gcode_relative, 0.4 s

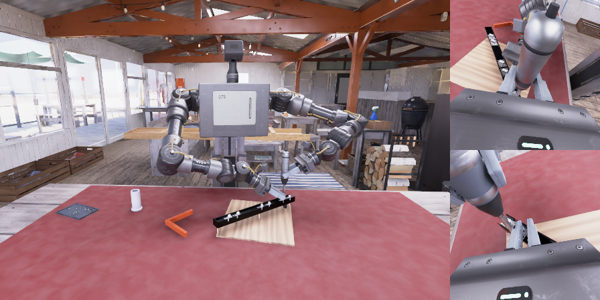R 400 170 74, 30 83 -47, 94 -34 0, 11. L 373 185 168, -8 -87 -48, -100 9 0, 35. Base. Camera 1359 -188 527, -96 11 -24, 11 99 0

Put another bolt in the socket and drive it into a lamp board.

T2 G91 G1 X0.3 Y0.5 Z4.8 A0.0 B0.0 C0.0 S0.5
